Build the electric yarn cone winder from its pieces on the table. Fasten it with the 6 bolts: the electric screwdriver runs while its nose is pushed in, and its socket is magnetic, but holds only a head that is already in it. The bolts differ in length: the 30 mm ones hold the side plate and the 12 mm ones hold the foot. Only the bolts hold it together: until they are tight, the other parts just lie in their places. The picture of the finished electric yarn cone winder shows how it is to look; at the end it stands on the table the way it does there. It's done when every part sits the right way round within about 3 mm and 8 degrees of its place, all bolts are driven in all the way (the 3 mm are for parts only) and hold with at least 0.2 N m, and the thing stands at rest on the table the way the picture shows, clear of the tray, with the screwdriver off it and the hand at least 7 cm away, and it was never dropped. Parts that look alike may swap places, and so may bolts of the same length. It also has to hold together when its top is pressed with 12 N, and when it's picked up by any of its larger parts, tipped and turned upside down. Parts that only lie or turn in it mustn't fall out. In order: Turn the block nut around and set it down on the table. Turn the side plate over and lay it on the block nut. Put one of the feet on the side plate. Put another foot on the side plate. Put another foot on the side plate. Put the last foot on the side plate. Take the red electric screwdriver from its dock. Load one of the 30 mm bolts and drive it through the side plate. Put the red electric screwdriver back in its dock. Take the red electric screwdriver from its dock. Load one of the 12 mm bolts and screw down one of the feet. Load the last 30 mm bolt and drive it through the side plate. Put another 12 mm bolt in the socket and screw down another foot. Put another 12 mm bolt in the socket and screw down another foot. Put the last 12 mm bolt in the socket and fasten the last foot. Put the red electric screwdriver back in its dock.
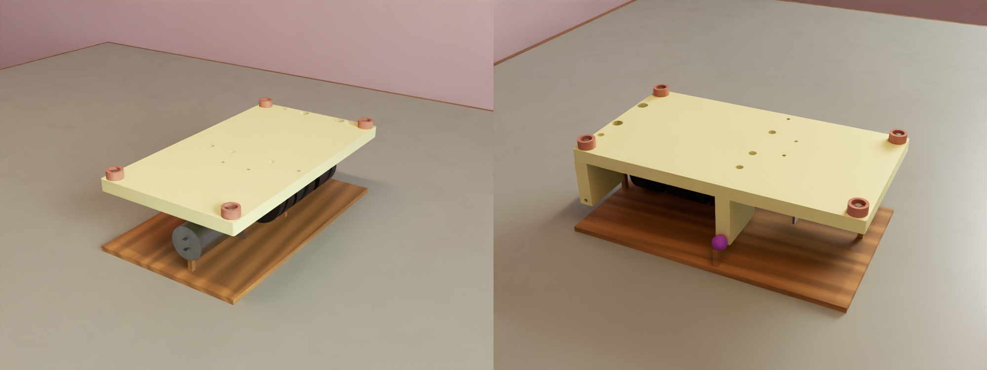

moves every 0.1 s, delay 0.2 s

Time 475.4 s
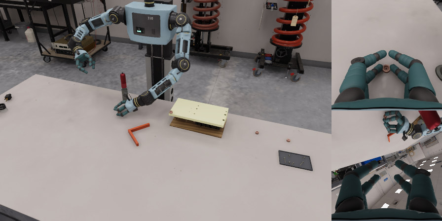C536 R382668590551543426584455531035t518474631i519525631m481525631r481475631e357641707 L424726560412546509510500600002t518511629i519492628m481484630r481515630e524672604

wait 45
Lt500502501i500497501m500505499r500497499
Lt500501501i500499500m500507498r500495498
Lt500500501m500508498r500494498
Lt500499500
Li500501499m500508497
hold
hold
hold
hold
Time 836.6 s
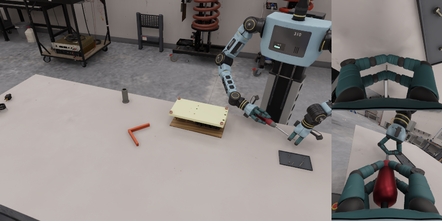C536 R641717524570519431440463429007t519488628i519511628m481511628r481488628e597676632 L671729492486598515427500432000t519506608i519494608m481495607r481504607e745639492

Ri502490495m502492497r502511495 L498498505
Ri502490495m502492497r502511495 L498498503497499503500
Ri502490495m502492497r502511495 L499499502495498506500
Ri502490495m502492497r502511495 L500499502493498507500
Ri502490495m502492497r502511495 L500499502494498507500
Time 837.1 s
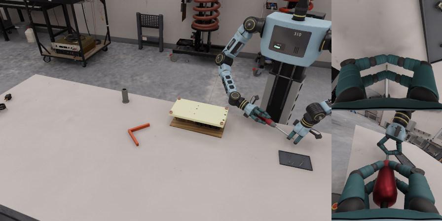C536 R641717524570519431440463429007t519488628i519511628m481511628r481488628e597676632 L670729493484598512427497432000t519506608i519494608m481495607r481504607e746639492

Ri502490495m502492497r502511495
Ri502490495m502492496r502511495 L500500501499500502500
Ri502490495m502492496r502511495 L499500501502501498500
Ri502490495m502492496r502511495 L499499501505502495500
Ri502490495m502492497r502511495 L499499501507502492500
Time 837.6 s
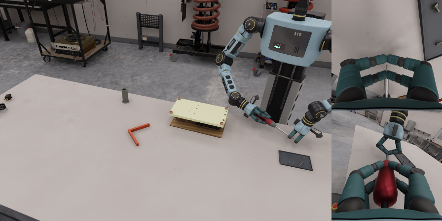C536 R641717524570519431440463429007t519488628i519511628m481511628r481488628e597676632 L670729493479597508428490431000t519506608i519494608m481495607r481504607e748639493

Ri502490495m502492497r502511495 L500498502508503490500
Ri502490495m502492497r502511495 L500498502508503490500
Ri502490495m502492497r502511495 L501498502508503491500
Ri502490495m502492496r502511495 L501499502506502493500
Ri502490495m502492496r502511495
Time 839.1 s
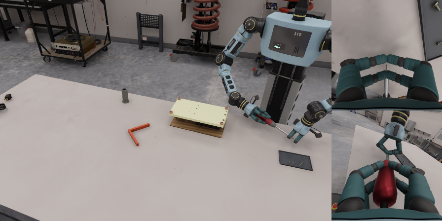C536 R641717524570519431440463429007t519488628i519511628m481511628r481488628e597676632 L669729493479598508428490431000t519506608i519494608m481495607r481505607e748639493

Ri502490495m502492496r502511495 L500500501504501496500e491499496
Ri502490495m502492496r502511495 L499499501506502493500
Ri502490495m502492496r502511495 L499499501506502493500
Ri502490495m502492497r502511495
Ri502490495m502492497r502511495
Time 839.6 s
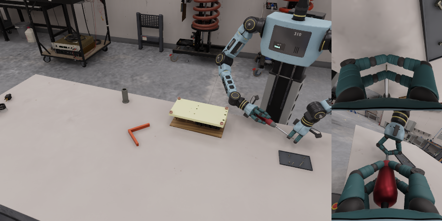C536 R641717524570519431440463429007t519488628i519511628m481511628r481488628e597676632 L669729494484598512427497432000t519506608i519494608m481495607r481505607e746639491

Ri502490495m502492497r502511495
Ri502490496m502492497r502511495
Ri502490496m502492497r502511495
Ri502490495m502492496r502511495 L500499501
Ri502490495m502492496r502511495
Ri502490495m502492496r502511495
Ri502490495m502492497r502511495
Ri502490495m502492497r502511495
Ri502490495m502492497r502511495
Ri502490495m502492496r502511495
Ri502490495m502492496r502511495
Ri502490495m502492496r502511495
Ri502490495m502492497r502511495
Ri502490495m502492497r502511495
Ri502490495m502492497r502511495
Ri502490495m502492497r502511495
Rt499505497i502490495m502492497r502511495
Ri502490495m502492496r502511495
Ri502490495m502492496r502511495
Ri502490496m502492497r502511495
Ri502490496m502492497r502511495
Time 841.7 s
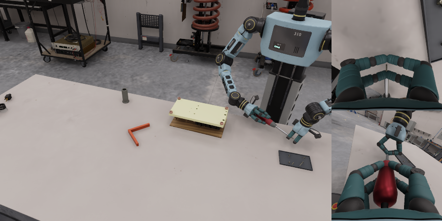C536 R641717524570519431440463429007t518487628i519510628m481511628r481488628e597676632 L669729494486598514427499432000t519506608i519494608m481495607r481505607e745639491

Ri502490496m502492497r502511495
Ri502490495m502492497r502511495 L501499501
Ri502490495m502492497r502511495 L501499500
Ri502490495m502492497r502511495
Ri502490495m502492496r502511495 L501500500
Ri502490495m502492496r502511495
Rt500505498i502490495m502492496r502511495 Lt500497499i500504498m500502499r500498499
Ri502490496m502492497r502511495 Lt500497498i500504497m500503498r500497498
Ri502490495m502492497r502511495 Li500505497m500504498
Ri502490495m502492497r502512495 Lt500497498i500506496r500496498
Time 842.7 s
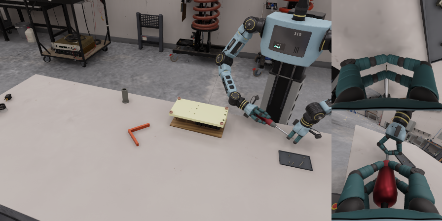C536 R641717524570519431440463429007t519487628i519510628m481511628r481488628e597676632 L670729493486598514427499432000t519506608i519494609m481495607r481505607e745639491

Ri502490495m502492497r502512495 Lt500496497i500506495m500505497r500495497
Ri502490496m502492497r502512495 Li500507495
Ri502490496m502492497r502512495 Lm500506496r500494496
Ri502490496m502492497r502512495 Lt500495496i500508494m500506495r500494495
Ri502490495m502492497r502512495 Lm500507495
Ri502490495m502492497r502512495 Lt500497498i500505496m500504497r500497497
Ri502490495m502492497r502512495 Lt500498499i500503498m500502499r500499499
Ri502490495m502492496r502512494
Ri502490495m502492496r502512494 Lt500498499i500503498
Ri502490495m502492496r502512494 Lr500498499
Ri502490495m502492497r502512495 Li500504497m500502498r500497498
Ri502490495m502492497r502512495 Lt500497498i500505497m500503498
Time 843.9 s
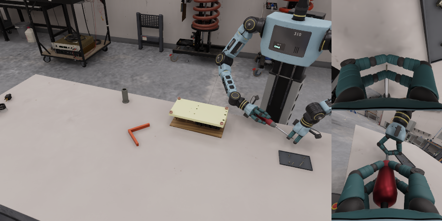C536 R641717524570519431440463429007t519487628i519510628m481511628r481487628e597676632 L670729493486598514427499432000t519506608i519494608m481495608r481505608e745639491

Ri502490495m502492497r502512495 Li500505496m500504497r500496497
Ri502490495m502492497r502512495 Li500506496
Ri502490495m502492497r502512495 Lt500496497i500506495m500505496r500495496
Ri502490495m502492497r502512495 Li500507495r500494496
Rt499505499i502490495m502492497r502512495 Li500507494m500506495r500494495
Ri502490496m502492497r502512495 Lt500495497i500508494r500493495
Ri502490495m502492496r502512494 Lt500495496m500507494r500493494
Rt499505498i502490495m502492496r502512495 Lt500494496i500509493m500508494r500492494
Ri502490495m502492496r502512495 Lt500496497i500507495m500505496r500495496
Ri502490495m502492497r502512495 Lt500498499i500504498m500502498r500498498
Ri502490495m502492497r502512495 Lt500499499i500503498m500501499r500499499
Ri502490495m502492497r502512495
Ri502490495m502492496r502512495 Lt500498499m500502499r500498499
Ri502490495m502492496r502512495 Li500504497m500502498r500498498
Ri502490495m502492496r502512495 Lt500497498m500503498r500497498
Ri502490495m502492497r502512495 Li500505496m500504497r500496497
Ri502490495m502492497r502512495 Lt500496497i500506496
Ri502490495m502492497r502512495 Li500506495m500505496r500495496
Ri502490495m502492496r502512495 Lt500496497i500507495
Ri502490495m502492496r502512495 Lt500495497m500506496r500494496
Ri502490495m502492496r502512495 Li500508494m500507495r500494495
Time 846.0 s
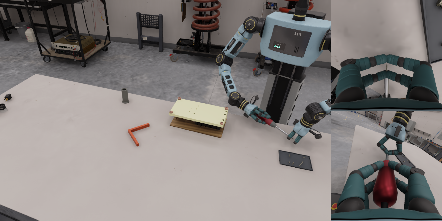C536 R641717524570519431440463429007t519487628i519510628m481511628r481488628e597676632 L670729493486598514427499432000t519506608i519494608m481495608r481505608e745639491

Ri502490495m502492497r502512495 Lt500495496m500507494r500493494
Ri502490495m502492497r502512495 Lt500495496i500509493m500508494r500492494
Ri502490495m502492497r502512495 Lt500494496
Ri502490495m502492496r502512495 Li500510492m500508493r500491493
Ri502490495m502492496r502512495 Lt500494495m500509492
Ri502490495m502492496r502512495 Lr500491492
Ri502490495m502492497r502512495 Lt500496497i500507494m500506495r500494495
Ri502490495m502492497r502512495 Lt500498498i500505496m500504497r500497497
Ri502490495m502492497r502512495 Lt500499500i500503498m500501499r500499499
Ri502490495m502492496r502512495
Ri502490495m502492496r502512495 L500499502498499503500t500498499i500503498
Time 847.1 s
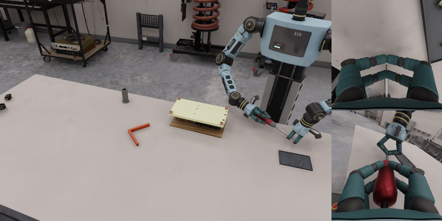C536 R641717524570519431440463429007t519487628i519510628m481511628r481488628e597676632 L670729493486598514427499432000t519506608i519494608m481495608r481505608e745639491

Ri502490495m502492496r502512495 L500499502495498506500m500502498r500498498
Ri502490495m502492497r502512495 L500499502493498507500t500497498i500504497m500503498r500497498
Ri502490495m502492497r502512495 L500500503494498507500i500505496m500504497
Ri502490495m502492497r502512495 L500500502496499504500t500496497r500496497
Ri502490495m502492497r502512495 L500499501499500501500i500506495m500505496r500495496
Ri502490495m502492497r502512495 L499499501502501497500t500496497
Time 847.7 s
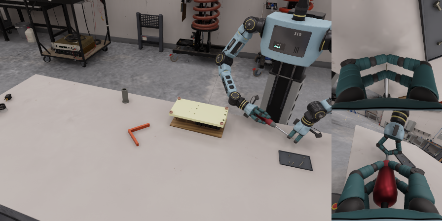C536 R641717524570519431440463429007t519487628i519510628m481511628r481488628e597676632 L670729494479597508428490431000t519506608i519494609m481495608r481505608e748638492

Ri502490495m502492496r502512495 L499499501505502494500t500496497i500507495m500506496r500494496
Ri502490495m502492496r502512495 L499498501507503492500t500495497i500508494m500506495r500494495
Ri502490495m502492496r502512495 L500498501509503490500m500507495r500493495
Ri502490495m502492497r502512495 L500498502509503490500t500495496i500508493m500507494r500493494
Ri502490495m502492497r502512495 L500499503508502491500t500494496i500509493m500508494r500492494
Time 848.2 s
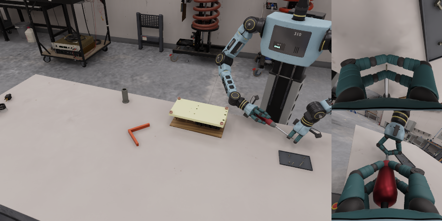C536 R641717524570519431440463429007t519487628i519510628m481511628r481488628e597676632 L669729494485598513427497432000t519505608i519495608m481495608r481505608e745639491

Ri502490495m502492497r502512495 L500499502506502494500m500508493r500492493
Ri502490495m502492497r502512495
Ri502490495m502492496r502512495 L499499501500500500500t500496497i500507495m500506495r500494495
Ri502490495m502492496r502512495 L499499501496499503500t500498499i500504498m500503498r500497498
Ri502490495m502492496r502512495 L499499501493498507500
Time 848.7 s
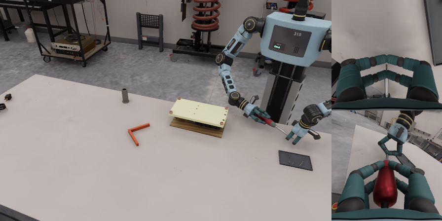C536 R641717524570519431440463429007t519487628i519510628m481511628r481488628e597676632 L670729494494597522425510434000t519505608i519495608m481495608r481504608e741640490

Ri502490495m502492497r502512495 L499499501491497509500t500499499i500503498m500502499r500498499
Ri502490495m502492497r502512495 L500499501491497510500t500498498m500502498r500498498
Ri502490495m502492497r502512495 L500499501491497510500t500497498i500504497m500503498r500497498
Ri502490495m502492497r502512495 L500499502493498508500i500505496m500504497r500496497
Ri502490495m502492497r502512495 L501499502495498506500t500496498
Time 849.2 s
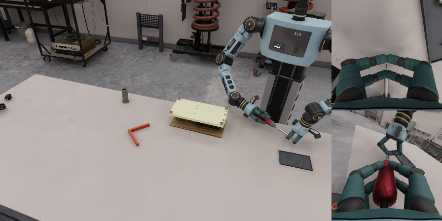C536 R641717524570519431440463429007t519487628i519510628m481511628r481488628e597676632 L669729494484598512427497432000t519506608i519494609m481495608r481505608e746639492

Ri502490495m502492497r502512495 L501499502498499503500t500496497i500506495m500505496r500495496
Ri502490495m502492497r502512495 L501500502501500499500i500507495
Ri502490495m502492496r502512495 L500500502504502495500i500507494m500506495r500494495
Ri502490495m502492496r502512495 L500500502507503492500t500495497i500508494
Ri502490495m502492496r502512495 L499499501506502493500t500495496m500507494r500493494
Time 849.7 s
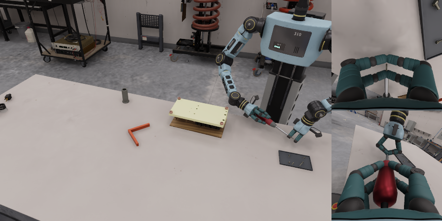C536 R641717524570519431440463429007t519487628i519510628m481511628r481488628e597676632 L669729494479597508428490431000t519505608i519494609m481495608r481505608e748638492

Ri502490495m502492497r502512495 Li500509493
Ri502490495m502492497r502512495 Lt500494496m500508494r500492494
Ri502490495m502492497r502512495 Lt500494496i500510492m500509493r500491493
Ri502490495m502492497r502512495 Lt500494495m500509492
Ri502490495m502492497r502512495 Li500511491m500510492r500490492
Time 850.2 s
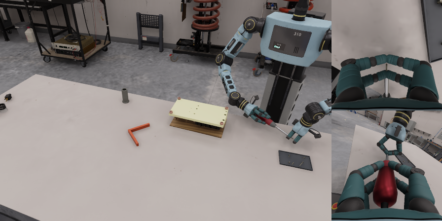C536 R641717524570519431440463429007t519487628i519510628m481511628r481488628e597676632 L669729494486598514427500432000t519505608i519495608m481495608r481505608e745639491

Ri502490495m502492497r502512495 Lt500493494m500510491r500490491
Ri502490495m502492497r502512495 Li500512490m500511491
Ri502490495m502492496r502512495 Lm500511490r500489490
Ri502490495m502492496r502512495 Lt500492494i500512489m500512490
Ri502490495m502492496r502512495 Li500513489m500512489r500488489
Ri502490495m502492497r502512495 Lt500492493i500513488m500513488
Ri502490495m502492497r502512495 Li500514488r500487488
Ri502490495m502492497r502512495 Lt500491493
Ri502490495m502492497r502512495
Ri502490495m502492497r502512495
Ri502490495m502492497r502512495
Ri502490495m502492497r502512495
Ri502490495m502492497r502512495
Ri502490495m502492496r502512495
Ri502490495m502492496r502512495
Ri502490495m502492496r502512495
Ri502490495m502492497r502512495
Ri502490495m502492497r502512495
Ri502490495m502492497r502512495
Ri502490495m502492497r502512495
Ri502490495m502492497r502512495 L502500501
Ri502490495m502492497r502512495 L502500500
Ri502490495m502492497r502512495
Ri502490495m502492496r502512495
Ri502490495m502492496r502512495
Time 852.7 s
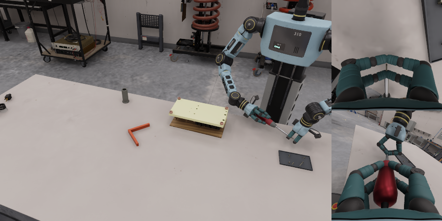C536 R641717524570519431440463429007t519487628i519510628m481511628r481488628e597676632 L670729494486598514427500432000t519505607i519495608m481495608r481504608e745639491

Ri502490495m502492496r502512495
Ri502490495m502492497r502512495
Ri502490495m502492497r502512495
Ri502490495m502492497r502512495
Ri502490495m502492496r502512495
Ri502490495m502492496r502512495
Ri502490495m502492496r502512495
Ri502490495m502492497r502512495
Ri502490495m502492497r502512495
Ri502490495m502492497r502512495
Ri502490495m502492496r502512495
Ri502490495m502492496r502512495
Ri502490495m502492496r502512495
Ri502490495m502492497r502512495
Ri502490495m502492497r502512495
Ri502490495m502492497r502512495
Ri502490495m502492496r502512495
Ri502490495m502492496r502512495
Ri502490495m502492496r502512495
Ri502490495m502492496r502512495
Ri502490495m502492497r502512495
Ri502490495m502492497r502512495
Ri502490495m502492497r502512495
Ri502490495m502492496r502512495
Ri502490495m502492496r502512495
Ri502490495m502492496r502512495
Ri502490495m502492496r502512495
Ri502490495m502492497r502512495
Ri502490495m502492497r502512495
Ri502490495m502492497r502512495
Ri502490495m502492496r502512495
Ri502490495m502492496r502512495
Ri502490495m502492496r502512495
Ri502490495m502492496r502512495
Ri502490495m502492497r502512495
Ri502490495m502492497r502512495
Ri502490495m502492497r502512495
Ri502490495m502492496r502512495
Ri502490495m502492496r502512495
Ri502490495m502492496r502512495
Ri502490495m502492496r502512495
Ri502490495m502492497r502512495
Ri502490495m502492497r502512495
Ri502490495m502492497r502512495
Ri502490495m502492496r502512495
Ri502490495m502492496r502512495
Ri502490495m502492496r502512495
Ri502490495m502492496r502512495
Ri502490495m502492497r502512495
Ri502490495m502492497r502512495
Ri502490495m502492497r502512495
Ri502490495m502492496r502512495
Ri502490495m502492496r502512495
Ri502490495m502492496r502512495
Ri502490495m502492496r502512495
Ri502490496m502492497r502512495
Ri502490496m502492497r502512495
Ri502490495m502492497r502512495
Ri502490495m502491496r502511495
Ri502490495m502491496r502511495
Ri502490495m502491496r502511495
Ri502490495m502492496r502512495
Ri502490495m502492496r502512495
Ri502490495m502492496r502511495
Ri502490495m502492497r502511495
Ri502490495m502492497r502511495
Ri502490495m502492497r502512495
Ri502490495m502492496r502512495
Ri502490495m502492496r502511495
Ri502490495m502491496r502511495
Ri502490495m502492497r502511495
Ri502490495m502492497r502512495
Ri502490495m502492497r502512495
Ri502490495m502492496r502511495
Ri502490495m502491496r502511495
Ri502490495m502491496r502511495
Ri502490495m502492496r502512495
Ri502490495m502492496r502512495
Ri502490495m502492496r502511495
Ri502490495m502492497r502511495
Ri502490495m502492497r502511495
Ri502490495m502492497r502512495
Ri502490495m502492496r502511495
Ri502489495m502492496r502511495
Ri502489495m502492496r502511495
Ri502490495m502492497r502511495
Ri502490495m502492497r502511495
Ri502490495m502492497r502511495
Ri502489495m502492496r502511495
Ri502489495m502492496r502511495
Ri502489495m502492496r502511495
Ri502490495m502492497r502511495
Ri502490495m502492497r502511495
Ri502489495m502492497r502511495
Ri502489495m502492496r502511495
Ri502489495m502492496r502511495
Ri502489495m502492496r502511495
Ri502489495m502492497r502511495
Ri502489495m502492497r502511495
Ri502489495m502492497r502511495
Ri502489495m502492496r502511495
Ri502489495m502492496r502511495
Ri502489495m502492496r502511495
Ri502489495m502492497r502511495
Ri502489495m502492497r502511495
Ri502489495m502492497r502511495
Ri502489495m502492496r502511495
Ri502489495m502492496r502511495
Ri502489495m502492496r502511495
Ri502489495m502492497r502511495
Ri501489495m502492497r502511495
Ri501489495m502492497r502511495 L500499501
Ri501489495m502492496r502511495 L500499502t500492493i500513488
Ri501489495m502492496r502511495 Lt500496496i500508493m500507493r500493493
Ri501489495m502492496r502511495 L499499502t500502500i500499499m500499499r500501499
Ri501489495m502492497r502511495 Lt500505502i500495501m500495501r500506501
Ri501489495m502492497r502511495 Lm500494502r500507502
R499498502i501489495m502492497r501511495 L500499501t500503501
Ri501489494m502492496r501511495 L501498501m500497501r500502501
R499498502i501489494m502492496r501511495 L502495500m500499500
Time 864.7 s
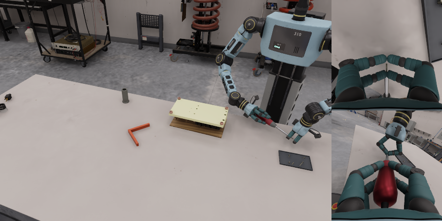C536 R641717524570519431440463429007t519487628i519510628m481511628r481488628e597676632 L669729494486598514427500432002t519509609i519491609m481491609r481509608e745639491

R497498504i501489494m502492496r501511495 L503489498500498500500
R493497509i501490495m501492497r501511495e494495505 L504481494501492499500
R489493514i501490495m501492497r501512495 L504477492502484498500
R484486519i501490495m501492497r501512495 L503481491502474496500
R478477520502500501500i501490495m501492496r501512495 L502488491503467495500
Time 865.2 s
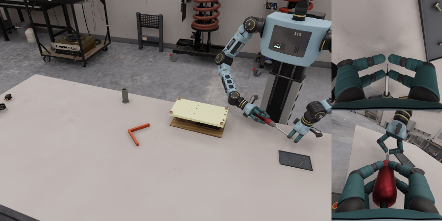C536 R640716525570519431440463429007t519487628i519510627m481511628r481488628e596674634 L670725493486598514430500429004t519510609i519490609m481490609r481510609e747637491

R472463515509501502500i501490495m501492496r501512495 L501494491503463494500
R466452506517502505500i501490495m501492496r501512495 L500497491504461494500
R463446497525503507500i501490495m501492497r501512495 L499498491504461494500
R460444491530505509500i501490495m501492497r501512495 L499498491503461495500e497499498
R458445487532507510500i501490495m501492497r501512495 L500499492503461495500
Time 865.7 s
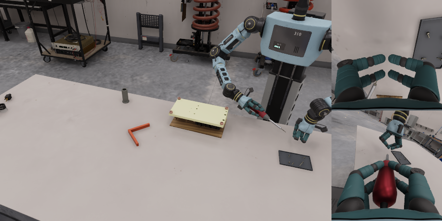C536 R630705530568530433440469426007t519487628i519510627m481511628r481488628e581661638 L671721489487598512469508405004t519510609i519490609m481490609r481510609e748636492

R456446485533510511500i501490495m501492497r501512495e466438468 L500499492503460495500
R456447485533512513500i501490495m501492496r501511495 L500500492503460494500
R457447485533514514500i501490495m501492496r501511495 L499500491503460494500
R458446485532515516500i501490495m501492496r501511495 L499500491504461494500
R457445486532516517500i501490495m501492497r501511495 L499500491504461495500
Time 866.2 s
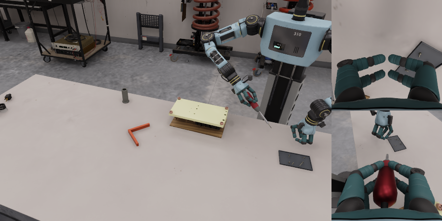C536 R613685525555565448435494424007t518487628i519510627m481511628r481488628e567637626 L671721485488599510524512404004t519510609i519490609m481490609r481510609e747636491

R456446489531517518500i501490495m501492497r501511495 L499500492503460495500
R455449496531518519500i501490495m501492497r501512495 L499499493502460495500
R455457507531518520500i501490495m501492496r501512495e507455460 L500499493502460495500
R456469516528517520500i501490495m501492496r501512495 L500499493502460496500
R462486523524515518500i501490495m501491496r501511495 L500500492502460496500
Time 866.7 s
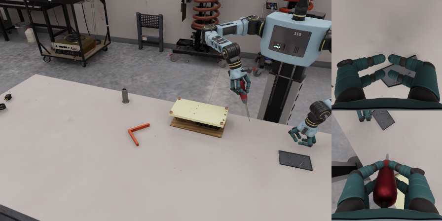C536 R595666521528592473420507441007t518487628i519510627m481511628r481488628e566620609 L670721481491599509572513431004t519510609i519490609m481490609r481510609e745637491

R471501522518512515500i501490495m501492497r501511495 L500501492502460496500
R483509516i501490495m501492496r501512494 L499500493502461496500
R492512508i501490495m501492496r501512494 L499500492502460496500
Ri501490495m501491496r501512494 L499500492501460497500
R500504502501500501500i501490495m501492497r501512495 L500500492501460497500
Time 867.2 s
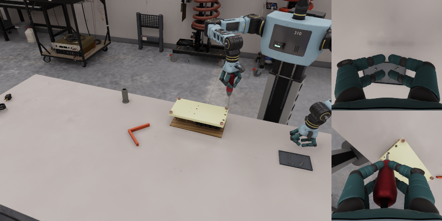C536 R582663528505600496409503458007t518487628i519510627m481511628r481488628e568614606 L670721478492599507597509480004t519510609i519490609m481490609r481510609e743638491

Ri501490495m501492497r501512495 L500499492501460497500
Ri501490496m501492497r501512495 L500499492501460497500
Ri501490495m501491496r501512494 L500500492501460498500
Ri501490495m501491496r501512494 L500500491501460498500e496501498
Ri501490495m501491496r501512494 L500500492501460499500
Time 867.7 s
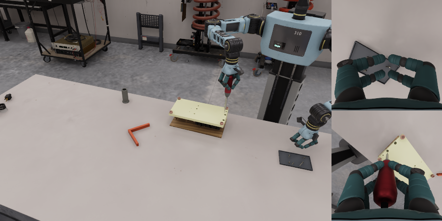C536 R581665529504600498409503458007t518487628i519510628m481511628r481488628e568614605 L670722474494600505594504534004t519510609i519490609m481490609r481510609e742640491

Ri501490495m501491496r501512495 L500500492500460499500
Ri501490495m501491496r501511495 L500501492500460498500
Ri501490495m501491496r501512494 L499501492501460498500
Ri501490495m501491496r501512494 L499501493501460499500
Ri501490495m501491496r501512494 L499501493501460499500
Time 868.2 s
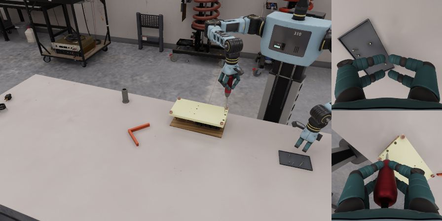C536 R581665529504600498409503458007t518487628i519510627m481511628r481488628e568615605 L669722471494600503562502579004t519510609i519490609m481490609r481510609e741640491

Ri501490495m501491496r501512494 L499502493500460499500
Ri501490495m501491496r501512494 L499502493500460498500
Ri501490495m501491496r501512494 L499503493500460498500
Ri501490495m501491496r501512494 L499505493500461499500e491504499
Ri501490495m501491496r501512494 L499510493500465499500
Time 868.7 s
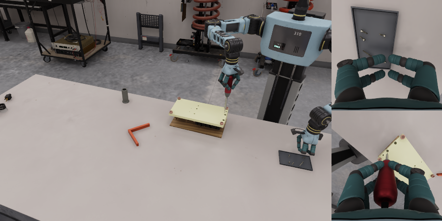C536 R581665529504600498409503458007t518487628i519510627m481511628r481488628e568615605 L669723467495600501511500599004t519510609i519490609m481490609r481510609e739643491

Ri501490495m501491496r501512494 L500514494500472499500
Ri501490495m501491496r501512494 L500516496500482499500
Ri501490495m501491496r501512494 L500514498
Ri501490495m501491496r501512494
Ri501490495m501491496r501512494
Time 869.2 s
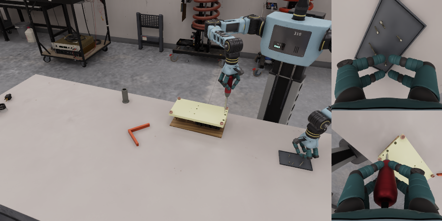C536 R581665529504600498409503458007t518487628i519510627m481511628r481488628e568615605 L668728464497600500470499596004t519510609i519490609m481490609r481510609e736645491

Ri501490495m501491496r501512494
Ri501490495m501491496r501512494
Ri501490495m501491496r501512494
Ri501490495m501491496r501512494
Ri501490495m501491496r501512494
Ri501490495m501491496r501512494
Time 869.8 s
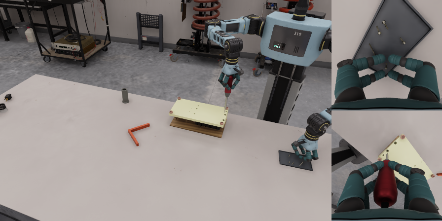C536 R581665529504600498409503458007t518487628i519510627m481511628r481488628e568615605 L668730464497600499469500595004t519510609i519490609m481490609r481510609e736646492

Ri501490495m501491496r501512494
Ri501490495m501491496r501512494
Ri501490495m501491496r501512494
Ri501490495m501491496r501512494
Ri501490495m501491496r501512494
Rt500505498i501490496m501491496r501512495
Ri501490496m501491496r501512495
Ri501490495m501491496r501512494
Ri501490495m501491496r501512494
Ri501490495m501491496r501512494
Ri501490495m501491496r501512494
Ri501490495m501491496r501512494
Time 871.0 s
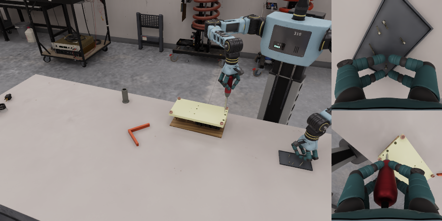C536 R581665529504600498409503458007t519488628i519511628m481511628r481488628e568615605 L668730464497600499469500595004t519510609i519490609m481490609r481510609e736645492

Ri501490495m501491496r501512494
Ri501490495m501491496r501512494
Ri501490495m501491496r501512494
Ri501490495m501491496r501512494
Ri501490495m501491496r501512494
Ri501490495m501491496r501512494
Ri501490495m501491496r501512494
Ri501490495m501491496r501512494
Ri501490495m501491496r501512494
Ri501490495m501491496r501512494
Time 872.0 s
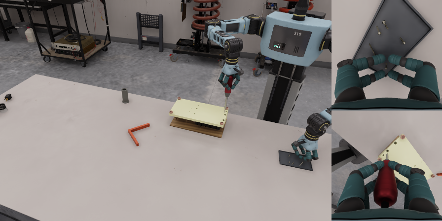C536 R581665529504600498409503458007t519488628i519511628m481511628r481488628e568615605 L668730464497600499469500595004t519510609i519490609m481490609r481510609e736645492

Ri501490495m501491496r501512494
Ri501490495m501491496r501512494
Ri501490495m501491496r501512494
Ri501490495m501491496r501512494
Ri501490495m501491496r501512494
Ri501490495m501491496r501512494
Ri501490495m501491496r501512494
Ri501490495m501491496r501512494
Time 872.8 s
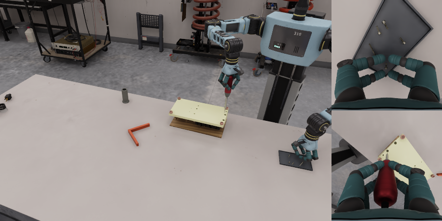C536 R581665529504600498409503458007t519488628i519511628m481511628r481488628e568615605 L668730464497600499469500595004t519510609i519490609m481490609r481510609e736645492

Ri501490495m501491496r501512494
Ri501490495m501491496r501512494
Ri501490496m501491496r501512495
Ri501490496m501491496r501512495
Ri501490495m501491496r501512494
Ri501490495m501491496r501512494
Ri501490495m501491496r501512494
Ri501490495m501491496r501512494
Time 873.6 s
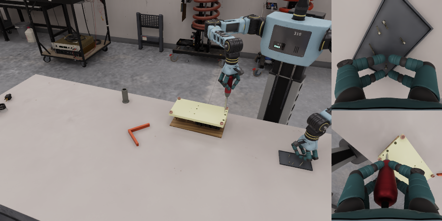C536 R581665529504600498409503458007t519488628i519511628m481511628r481488628e568615605 L668730464497600499469500595004t519510609i519490609m481490609r481510609e736645492

Ri501490495m501491496r501512494
Ri501490495m501491496r501512494
Ri501490495m502491495r501512494
Ri501490495m502491495r502512494
Ri502490495m502491496r502512494
Ri502490495m502491496r502512494
Ri502490495m502491496r502512494
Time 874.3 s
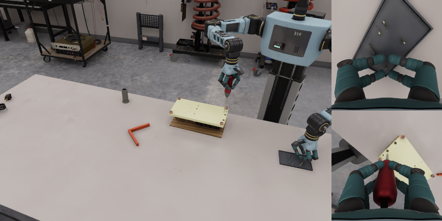C536 R581665529504600498409503458007t519488628i519511628m481511628r481488628e568615605 L668730464497600499469500595004t519510609i519490609m481490609r481510609e736645492

Ri502490495m502491496r502512494
Ri502490495m502491496r502512494
Ri502490495m502491496r502512494
Ri502490495m502491496r502512494
Ri502490495m502491496r502512494
Ri502490495m502491496r502512494
Ri502490495m502491496r502512494
Ri502490495m502491496r502512494
Ri502490495m502491496r502512494
Ri502490495m502491496r502512494
Ri502490495m502491496r502512494
Ri502490495m502491496r502512494
Ri502490495m502491496r502512494
Ri502490495m502491496r502512494
Ri502490495m502491496r502512494
Ri502490495m502491496r502512494
Ri502490495m502491496r502512494
Ri502490495m502491496r502512494
Ri502490495m502491496r502512494
Ri502490495m502491496r502512494
Ri502490495m502491496r502512494
Ri502490495m502491496r502512494
Ri502490495m502491496r502512494
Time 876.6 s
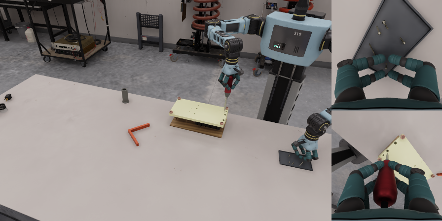C536 R581665529504600498409503458007t519488628i519511627m481511628r481488628e568615605 L668730464497600499469500595004t519510609i519490609m481490609r481510609e736645492

Ri502490495m502491496r502512494
Ri502490495m502491496r502512494
Ri502490495m502491496r502512494
Ri502490495m502491496r502512494
Ri502490495m502491496r502512494
Ri502490495m502492496r502512494
Ri502490495m502492496r502512494
Ri502490495m502491496r502512494
Ri502490495m502491496r502512494
Ri502490495m502491496r502512494
Rt499504498i502490495m502492496r502512494
Ri502490495m502492496r502512494
Ri502490495m502492496r502512494
Ri502490496m502491497r502512495
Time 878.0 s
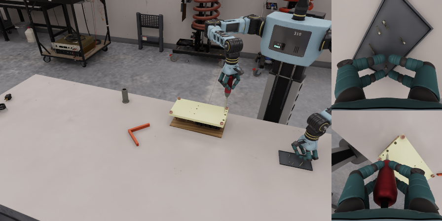C536 R581665529504600498409503458007t519488628i519511627m481511628r481488628e568615605 L668730464497600499469500595004t519510609i519490609m481490609r481510609e736645492

Ri502490496m502491497r502512495
Ri502490496m502491497r502512495
Ri502490495m502491496r502512494
Ri502490495m502491496r502512494
Ri502490495m502491496r502512494
